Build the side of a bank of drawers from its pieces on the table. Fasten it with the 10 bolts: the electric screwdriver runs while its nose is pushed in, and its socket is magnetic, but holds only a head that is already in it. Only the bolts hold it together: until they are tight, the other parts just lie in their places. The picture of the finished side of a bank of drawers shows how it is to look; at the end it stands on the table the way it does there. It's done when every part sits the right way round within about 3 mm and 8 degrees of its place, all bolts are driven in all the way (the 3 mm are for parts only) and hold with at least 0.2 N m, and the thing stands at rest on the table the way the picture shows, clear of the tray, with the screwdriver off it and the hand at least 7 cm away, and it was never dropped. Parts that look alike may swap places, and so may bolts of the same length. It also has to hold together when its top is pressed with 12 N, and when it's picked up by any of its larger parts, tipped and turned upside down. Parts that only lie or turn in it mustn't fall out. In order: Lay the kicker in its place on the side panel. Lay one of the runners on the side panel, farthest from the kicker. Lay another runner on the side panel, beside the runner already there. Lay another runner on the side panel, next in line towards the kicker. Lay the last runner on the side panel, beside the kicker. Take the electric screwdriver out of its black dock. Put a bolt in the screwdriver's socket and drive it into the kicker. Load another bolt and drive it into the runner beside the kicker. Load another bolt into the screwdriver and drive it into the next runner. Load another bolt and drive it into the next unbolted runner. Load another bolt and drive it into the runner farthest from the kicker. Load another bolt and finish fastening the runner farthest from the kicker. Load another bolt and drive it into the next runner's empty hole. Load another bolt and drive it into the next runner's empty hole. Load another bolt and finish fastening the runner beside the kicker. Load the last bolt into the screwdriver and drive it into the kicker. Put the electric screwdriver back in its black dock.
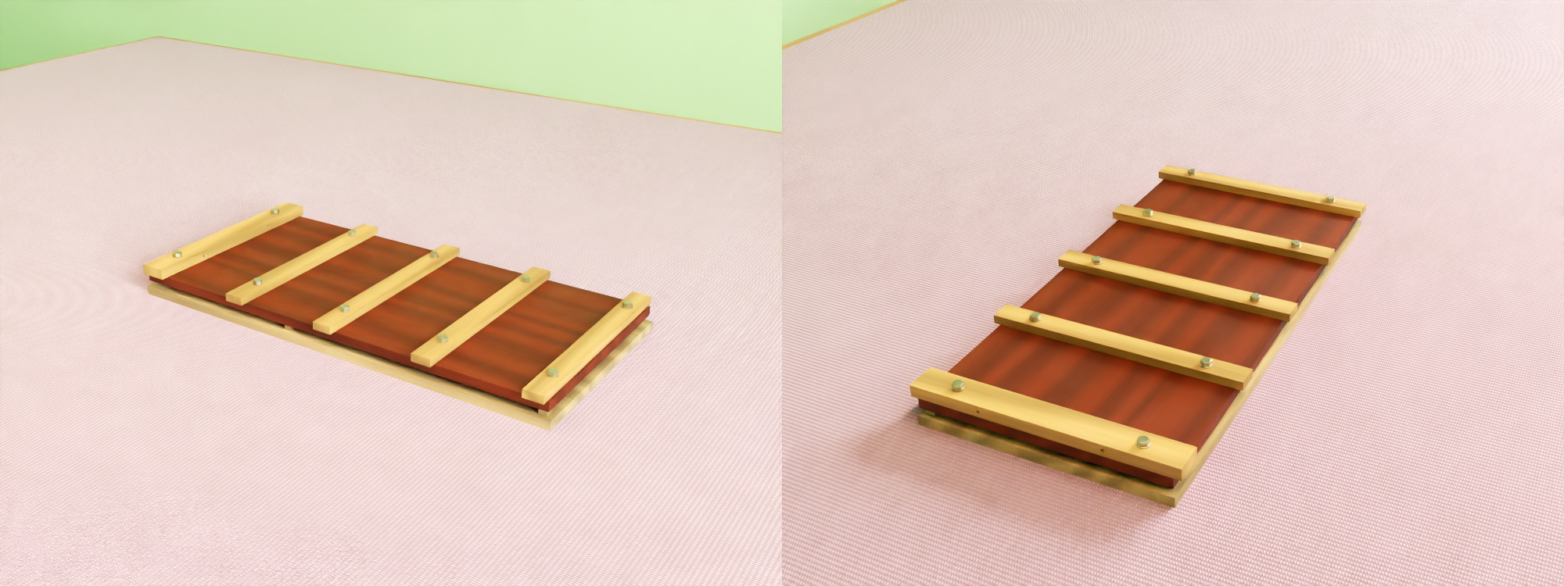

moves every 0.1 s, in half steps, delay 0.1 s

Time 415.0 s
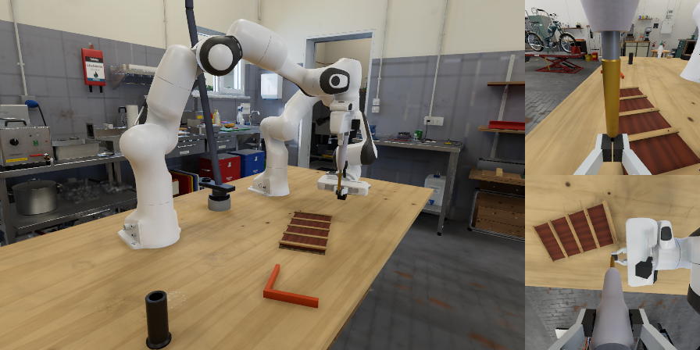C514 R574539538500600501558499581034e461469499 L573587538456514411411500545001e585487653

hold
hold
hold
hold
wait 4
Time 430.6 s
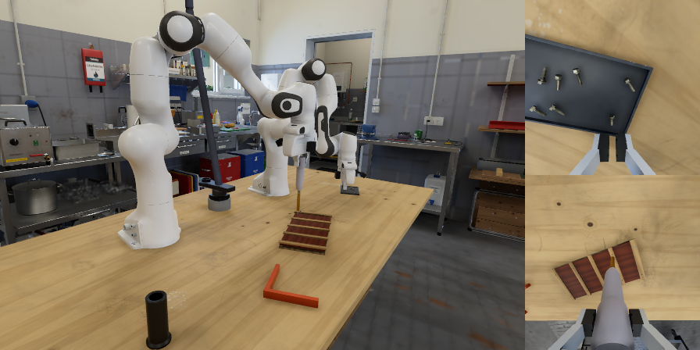C514 R535560536500600500560500580034e433456501 L610612644500600500499500400007e558465661

hold
hold
hold
hold
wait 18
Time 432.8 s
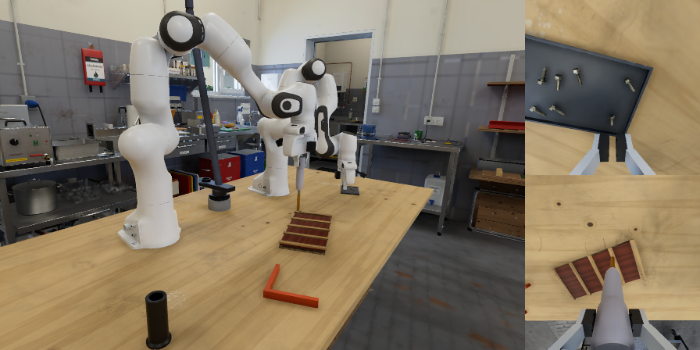C514 R535560536500600500560500580034e433456501 L610612644500600500499500400007e558465661

hold
hold
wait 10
R500500500 L500502500
R500504500 L501506501500502500500
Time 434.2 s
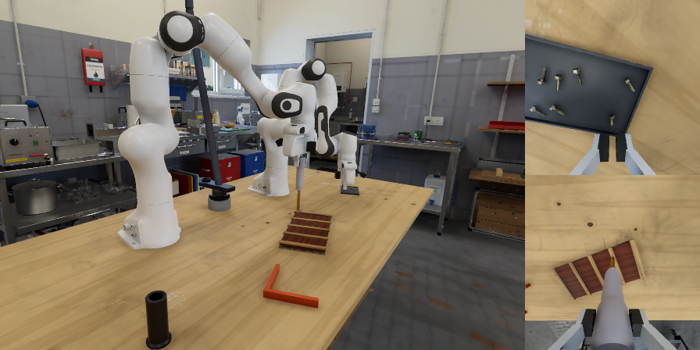C514 R535560536500600500560500580034e433456501 L610612644500600500499500400007e558465661

R500510500 L501512501500504500500
R500516500 L501514501
R499518499 L503514500500502500500
R499516499 L501512501
